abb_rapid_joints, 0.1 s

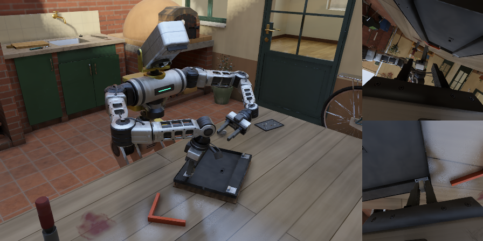R joints 86 30 -88 90 -85 103 -143, 429 -139 86, -23 -11 -97, 41 -91 0, 15. L joints 75 66 -92 109 -22 44 105, 398 104 144, 0 -96 -28, 96 8 -26, 48. Torso joints 311. Base. Camera 1088 -810 748, -66 62 -43, 68 73 1
T_ROB_R: MoveAbsJ [86.1,30.3,-87.7,90.2,-84.6,102.5,-143.2], vmax, fine, tool0;
T_ROB_R: g_MoveTo 14.6;
T_ROB_L: MoveAbsJ [75.1,66.0,-91.7,109.2,-21.9,44.3,104.7], vmax, fine, tool0;
T_ROB_L: g_MoveTo 47.9;
Set_torso [310.9];
Set_base [0.0,0.0,0.0];

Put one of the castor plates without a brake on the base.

T_ROB_R: MoveAbsJ [86.0,30.7,-87.7,90.8,-84.7,102.4,-143.0], vmax, fine, tool0;
T_ROB_R: g_MoveTo 0.2;
T_ROB_L: MoveAbsJ [75.2,66.0,-91.7,109.3,-21.9,44.3,104.8], vmax, fine, tool0;
Set_base [-0.1,0.0,0.0];
